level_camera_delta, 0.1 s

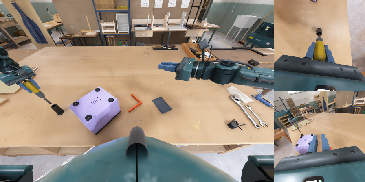R 116 216 367, -82 19 55, 56 1 83, 15. L -594 369 374, 0 100 0, -56 0 -83, 29. Base. Head 0 46. Camera 632, 0 72 69, 100 0 0

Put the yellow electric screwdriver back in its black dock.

R500500500 L500503500501500500471 B500500500 E500499
